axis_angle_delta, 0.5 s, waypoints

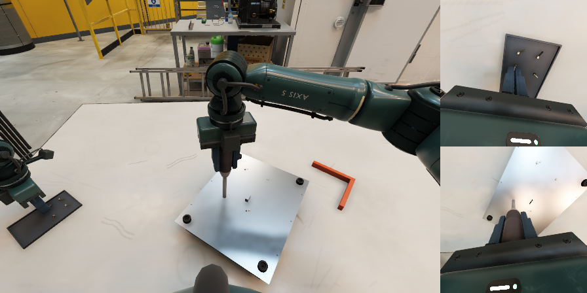R 443 -26 181, 0 0 -100, 18 -98 0, 30. L 452 481 15, 0 0 -100, -61 -79 0, 2. Base. Camera 113 -3 516, 76 -3 -65, -3 -100 0

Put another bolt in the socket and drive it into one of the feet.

right position: 0.0 0.0 -0.5; rotation: -0.09 0.99 -0.06 0.3; gripper: 0.1
left position: 0.1 0.1 1.0; rotation: 0.89 -0.45 0.03 0.1; gripper: 0.0
